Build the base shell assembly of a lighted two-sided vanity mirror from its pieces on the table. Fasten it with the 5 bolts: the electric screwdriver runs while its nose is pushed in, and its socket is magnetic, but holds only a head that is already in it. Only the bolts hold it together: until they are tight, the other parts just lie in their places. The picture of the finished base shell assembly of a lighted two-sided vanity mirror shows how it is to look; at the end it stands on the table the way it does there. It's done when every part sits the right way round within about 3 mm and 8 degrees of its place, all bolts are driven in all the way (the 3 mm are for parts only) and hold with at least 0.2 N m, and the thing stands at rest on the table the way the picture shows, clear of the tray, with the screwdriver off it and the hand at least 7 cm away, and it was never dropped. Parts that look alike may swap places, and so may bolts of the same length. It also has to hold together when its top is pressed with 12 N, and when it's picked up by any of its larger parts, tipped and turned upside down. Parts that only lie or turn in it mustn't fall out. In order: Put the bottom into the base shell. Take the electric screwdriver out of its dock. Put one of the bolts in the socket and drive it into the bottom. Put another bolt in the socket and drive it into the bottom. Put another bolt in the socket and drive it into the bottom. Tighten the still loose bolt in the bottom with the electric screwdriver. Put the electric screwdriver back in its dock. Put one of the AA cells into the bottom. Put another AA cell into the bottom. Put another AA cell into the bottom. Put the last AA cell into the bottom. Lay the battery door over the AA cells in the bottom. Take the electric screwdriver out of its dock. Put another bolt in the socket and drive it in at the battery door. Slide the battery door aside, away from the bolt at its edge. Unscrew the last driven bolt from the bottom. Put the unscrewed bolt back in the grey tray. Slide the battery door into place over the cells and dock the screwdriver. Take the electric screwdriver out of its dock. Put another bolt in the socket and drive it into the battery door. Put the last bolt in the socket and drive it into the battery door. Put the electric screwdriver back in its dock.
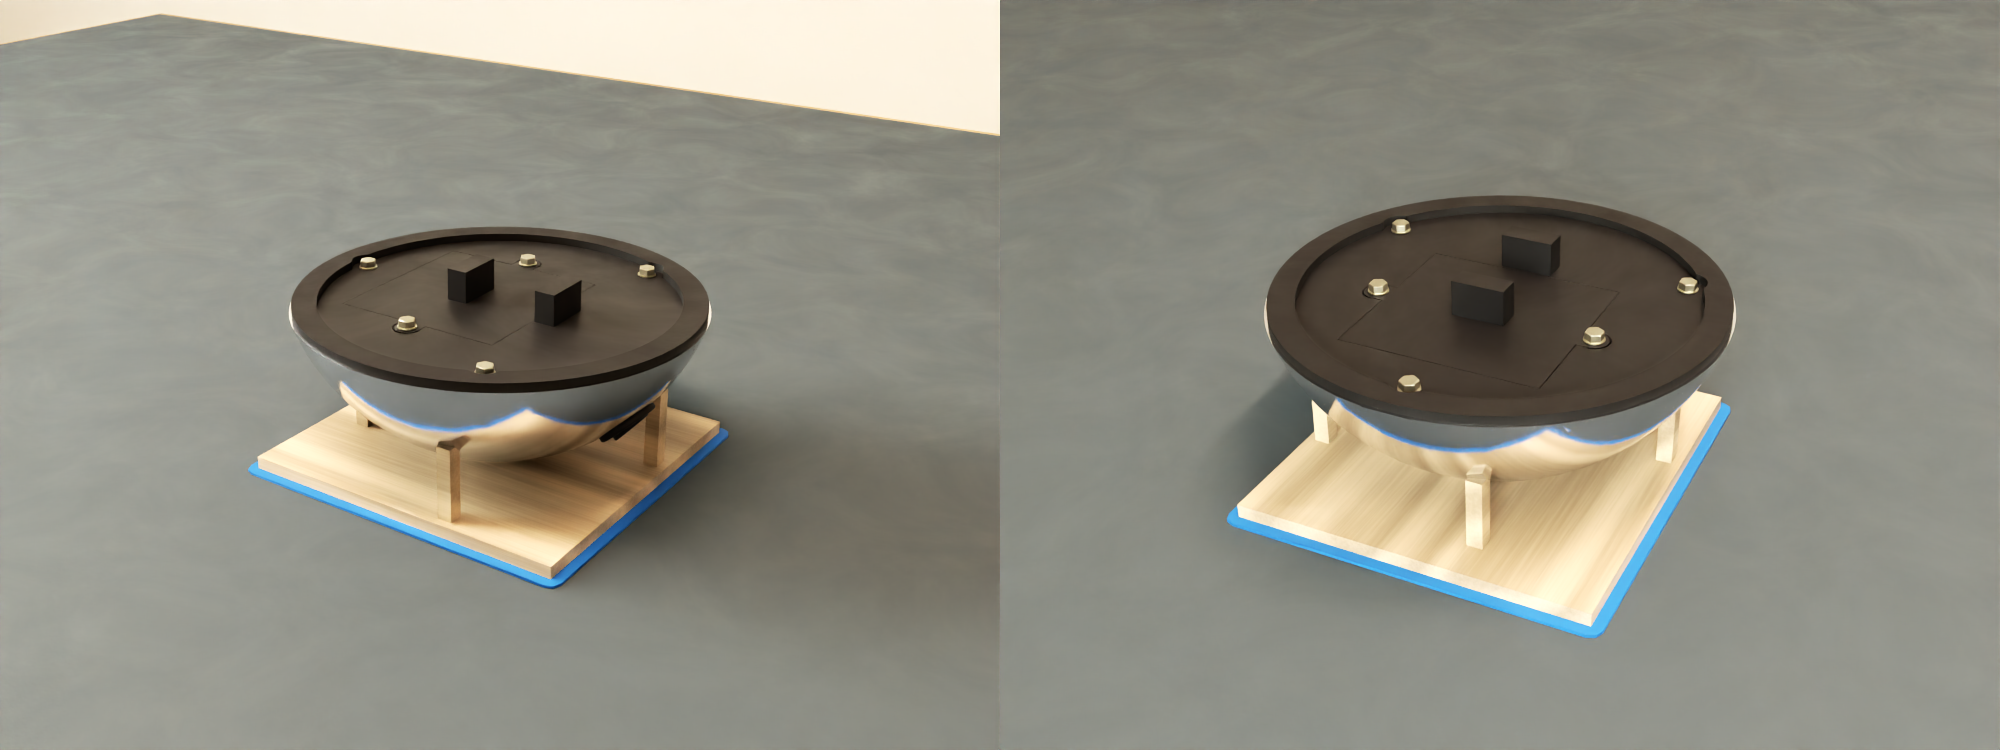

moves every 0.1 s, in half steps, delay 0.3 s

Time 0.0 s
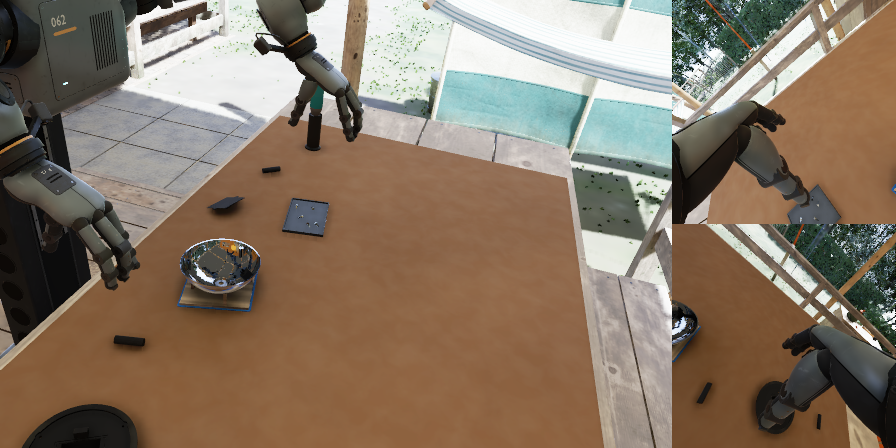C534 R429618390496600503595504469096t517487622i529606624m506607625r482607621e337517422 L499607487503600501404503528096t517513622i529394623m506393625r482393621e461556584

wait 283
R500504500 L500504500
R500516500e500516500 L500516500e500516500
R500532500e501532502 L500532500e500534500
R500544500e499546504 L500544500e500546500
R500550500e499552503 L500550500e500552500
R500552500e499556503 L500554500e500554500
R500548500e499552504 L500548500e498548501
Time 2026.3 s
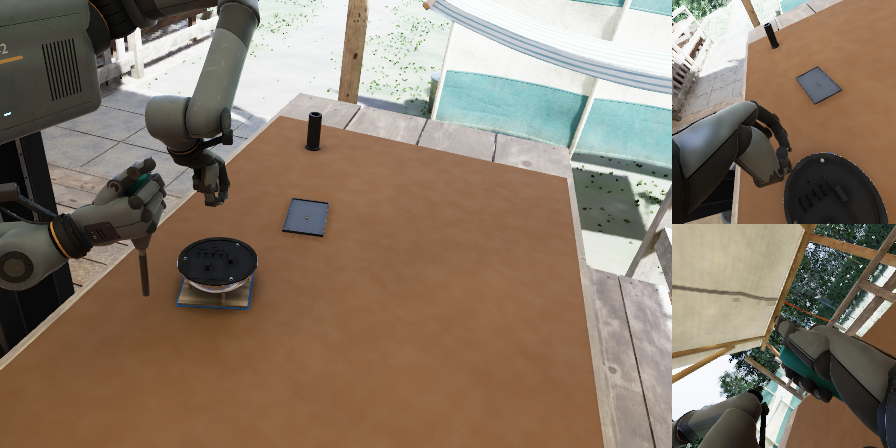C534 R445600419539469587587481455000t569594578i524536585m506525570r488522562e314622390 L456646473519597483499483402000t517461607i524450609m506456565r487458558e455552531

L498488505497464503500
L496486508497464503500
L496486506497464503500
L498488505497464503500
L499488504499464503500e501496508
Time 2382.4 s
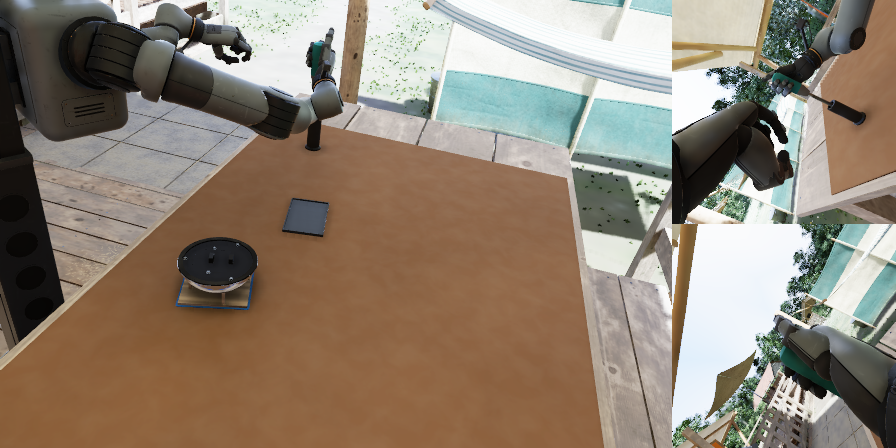C534 R489606630422467554560487579000t571593578i524539589m506529576r488527570e477608502 L441628635550575544415551512001t517466608i525441609m506457575r487460566e312624618

R500564500
R499556498
R497546499
R497526499
hold
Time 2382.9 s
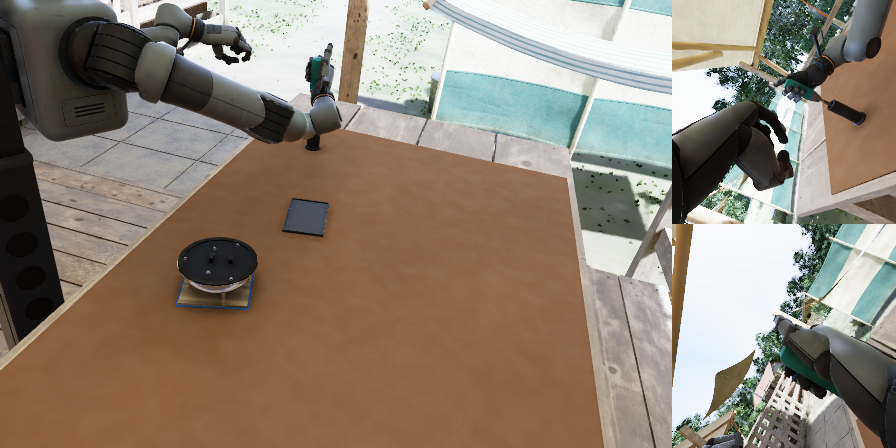C534 R489620630422467554560487579000t571593578i524539589m506529576r488527570e472614507 L441628635550575544415551512001t517466608i525441609m506457575r487460566e312624618

R500500500499500498500
hold
hold
hold
hold
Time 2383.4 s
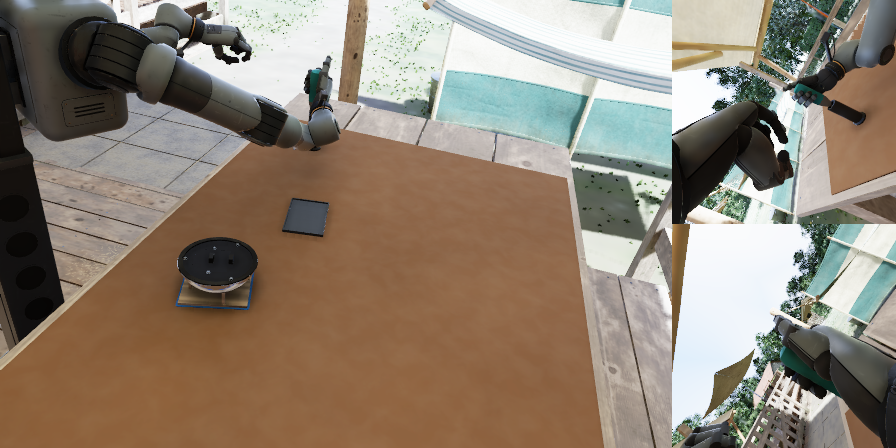C534 R489626630422467554560487579000t571593578i524539589m506529576r488527570e470616509 L441628635550575544415551512001t517466608i525441609m506457575r487460566e312624618

R499500498
R499504498
R498508501
R498508501
R500508500
R500510500
R500498500
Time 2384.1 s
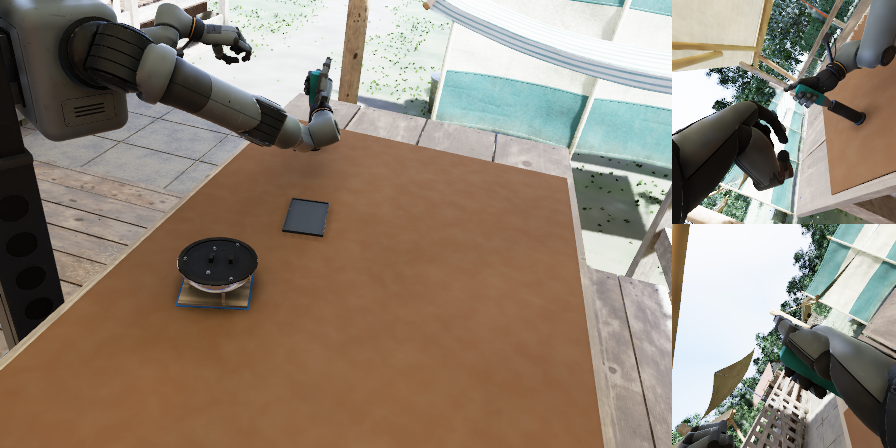C534 R489627630422467554560487579000t571593578i524539589m506529576r488527570e470616510 L441628635550575544415551512001t517466608i525441609m506457575r487460566e312624618

hold
hold
hold
hold
hold
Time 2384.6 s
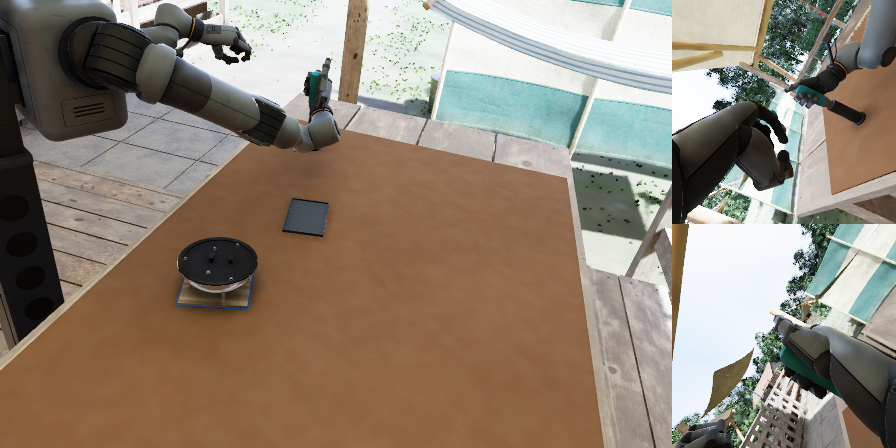C534 R489627630422467554560487579000t571593578i524539589m506529576r488527570e469617510 L441628635550575544415551512001t517466608i525441609m506457575r487460566e312624618

hold
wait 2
R499498498502500499500t499500501m500500494r500501495
Ri500505500m500506506r500506507
Ri502523512m500527525r498524526
Rt496502501i503536515m500546532r497542532
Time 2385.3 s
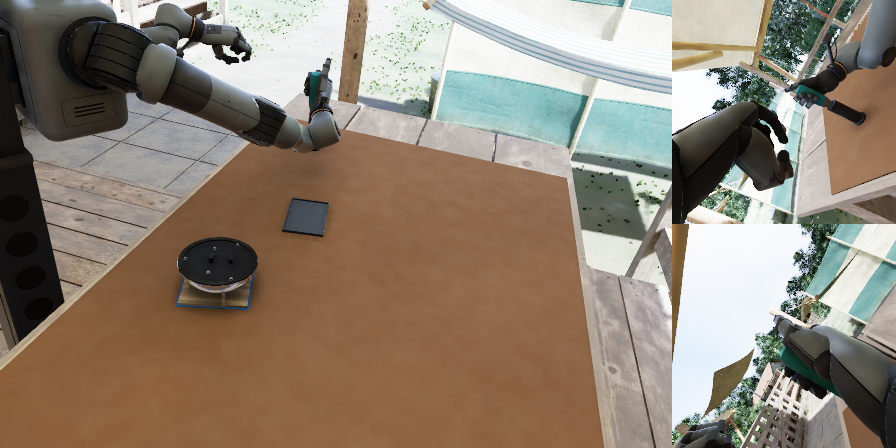C534 R489627630422467553560486579000t571593578i524539589m506529576r488527570e469617510 L441628635550575544415551512001t517466608i525441609m506457575r487460566e312624618

Rt495502501i503537511m500544523r496544523
R496498501i503528504m500529511r498530511
Ri501512501m500513503
Ri500501500m500507502r500505502
Rm500504500
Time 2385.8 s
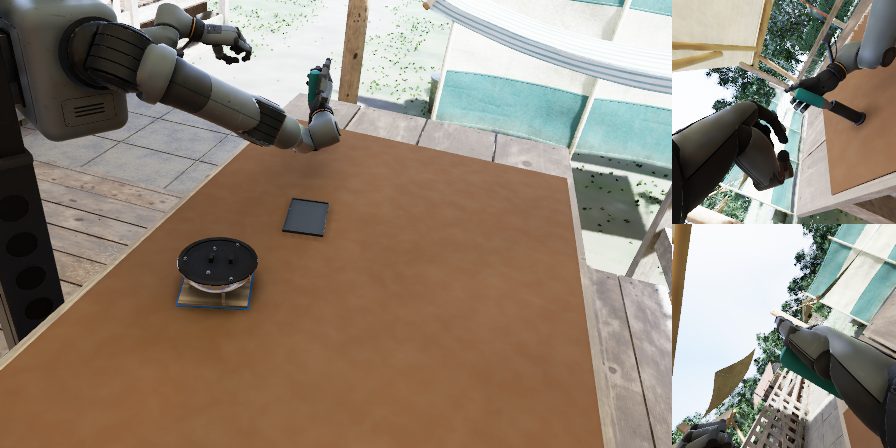C534 R489627630422467553560486579000t568595579i527577604m506574609r485570603e469617510 L441628635550575544415551512001t517466608i525441609m506457575r487460566e312624618

Ri500497500
hold
hold
hold
hold
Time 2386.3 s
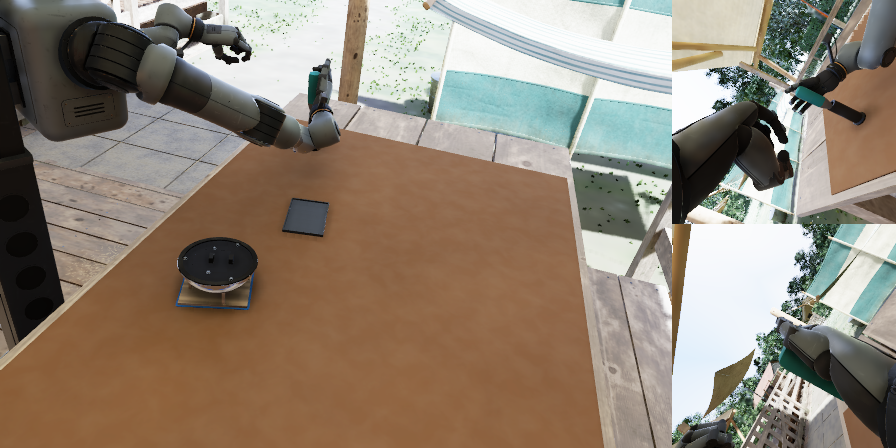C534 R489627630422467553560486579000t566595579i527581605m506584611r484579606e469617510 L440628635550575544415551512001t517466608i525441609m506457575r487460566e312624618

R500500500
Rt501500501i500504502m500501501
Rt502498502i502521508m500513506r500505503
Rt503496504i504546502m500539507r498525508
Rt504494504i505554489m500559494r495550501
Rt503494504i505541480m500555480r495557487
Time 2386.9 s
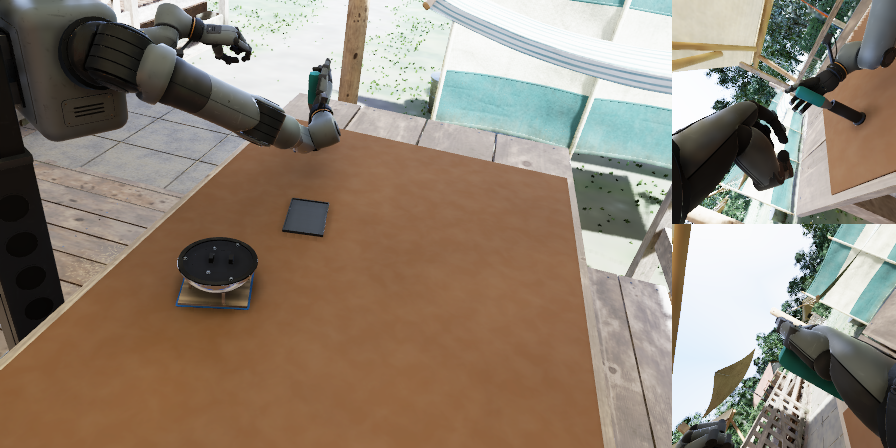C534 R489627630422467553560486579000t567595580i527583606m506585611r484579606e469617511 L440628635550575544415551512001t517466608i525441609m506457575r487460566e312624618

Rt502496503r496540482
Ri501507492
Rm500504496r499507492
hold
hold
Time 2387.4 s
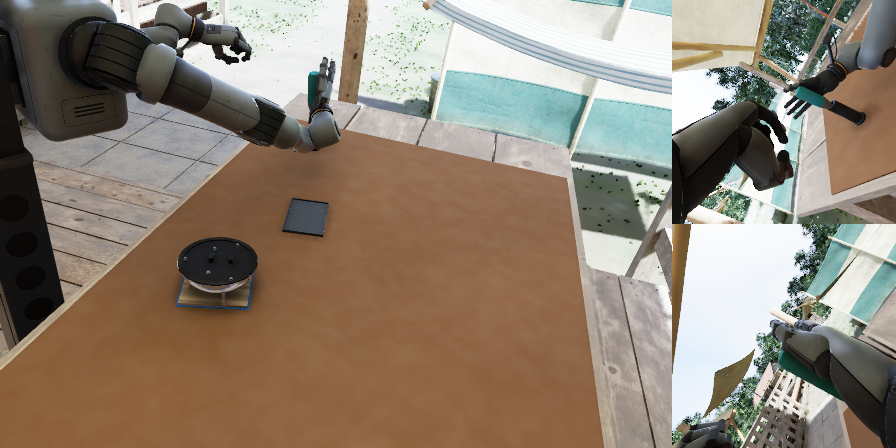C534 R489627630422467553560486579045t571588585i534644594m506654600r478643598e469617511 L440628635550575544415551512001t517466608i525441609m506457575r487460566e312624618

hold
hold
Rt499500501
hold
hold
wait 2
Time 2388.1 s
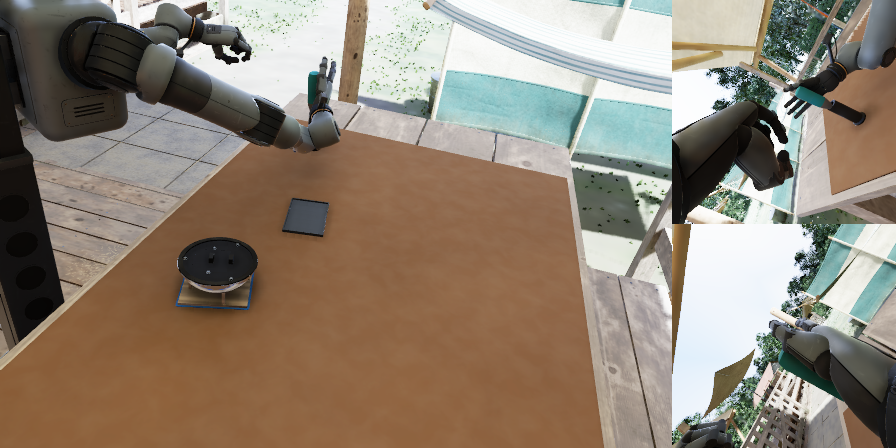C534 R489627630422467553560486579047t572587586i534646592m506657597r478647593e469617511 L440628635550575544415551512001t517466608i525441609m506457575r487460566e312624618

hold
hold
Rt500500499
hold
hold
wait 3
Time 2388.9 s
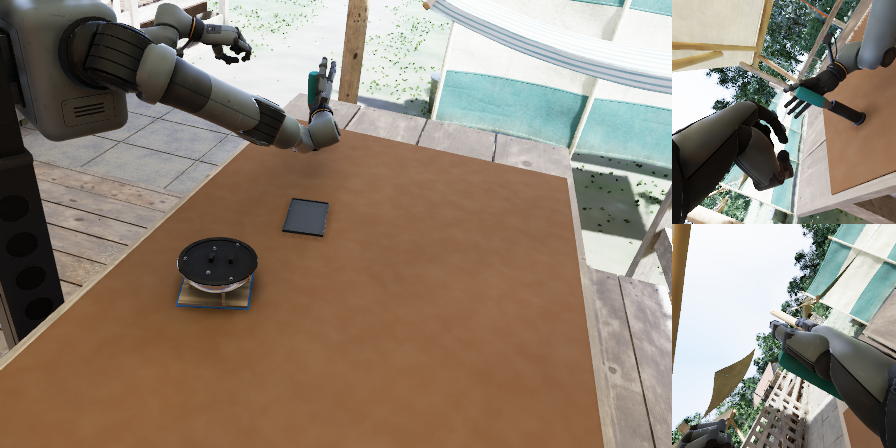C534 R489627630422467553560486579047t571587586i534646592m506657597r478647593e469617511 L440628635550575544415551512001t517466608i525441609m506457575r487460566e312624618

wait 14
R503500497
R511500490
R527498480
R542494468
R552492460
R555492457
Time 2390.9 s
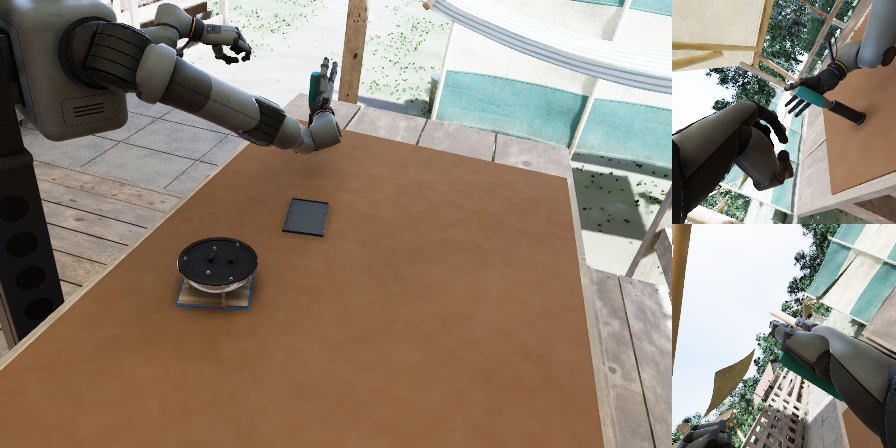C534 R490627629422467553560486579047t571587586i534646592m506657597r478647593e469617510 L440628635550575544415551512001t517466608i525441609m506457575r487460566e312624618

R553492458
R551490458
R543492466
R522496484
hold
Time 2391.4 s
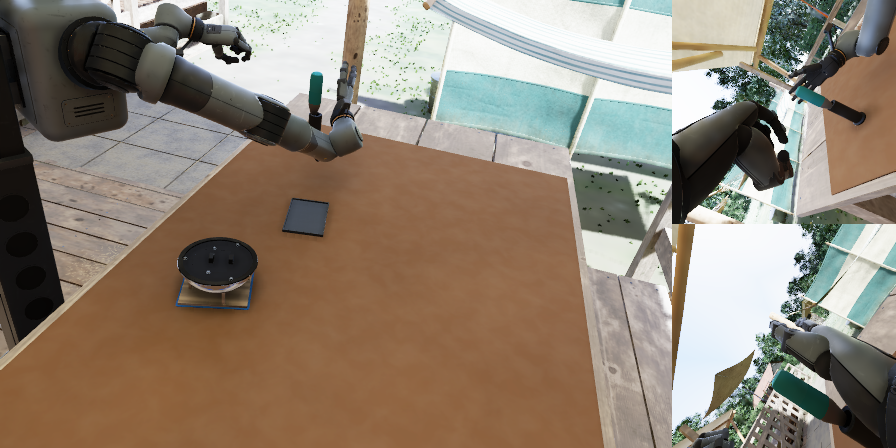C534 R504625618422467554560486579047t571587586i534646592m506657597r478647593e472615507 L440628635550574544415551512001t517466608i525441609m506457575r487460566e312624618

R498500501
hold
hold
hold
hold
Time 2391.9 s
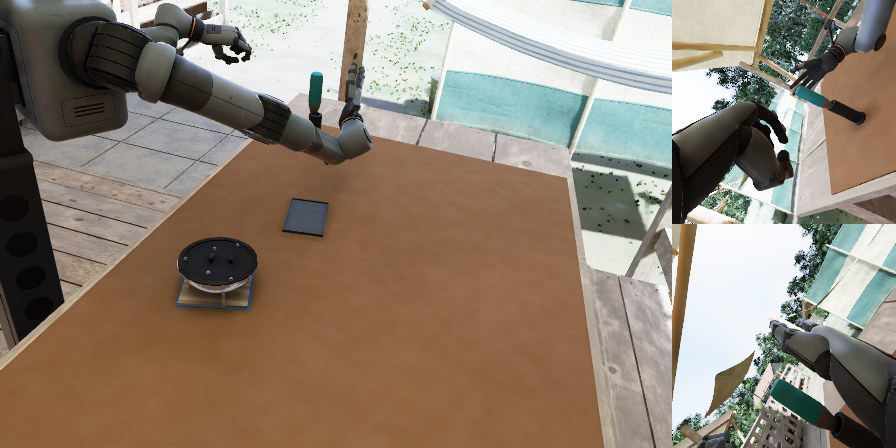C534 R509625615422467553560486579047t571587586i534646592m506657597r478647593e472614507 L440628635550575544415551512001t517466608i525441609m506457575r487460566e312624618

hold
hold
hold
hold
hold
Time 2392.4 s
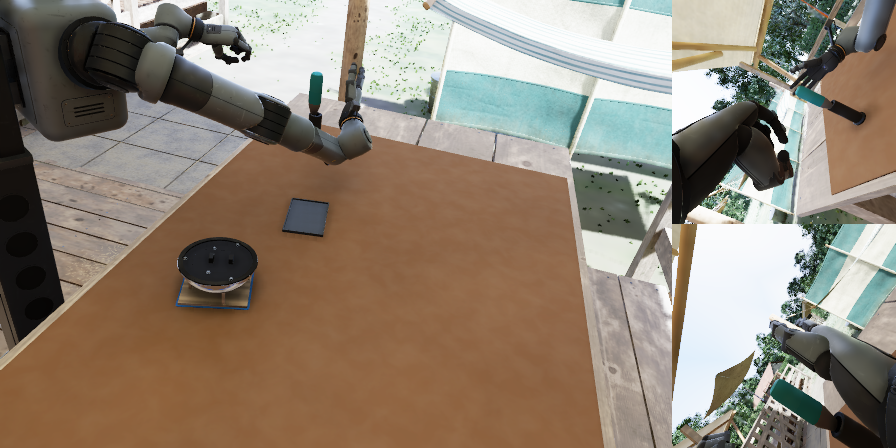C534 R509625615422467553560486579047t571587586i534646592m506657597r478647593e472614507 L440628635550575544415551512001t517466608i525441609m506457575r487460566e312624618

hold
hold
hold
hold
hold
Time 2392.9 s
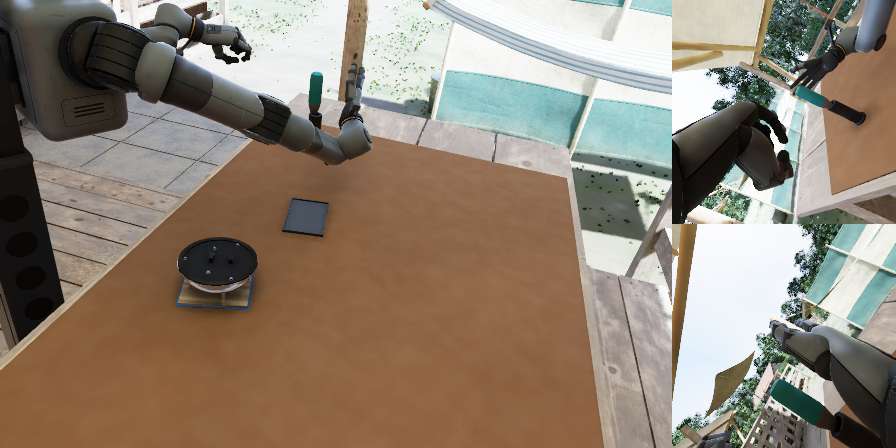C534 R509625615422467553560486579047t571587586i534646592m506657597r478647593e472614507 L440628635550575544415551512001t517466608i525441609m506457575r487460566e312624618

done
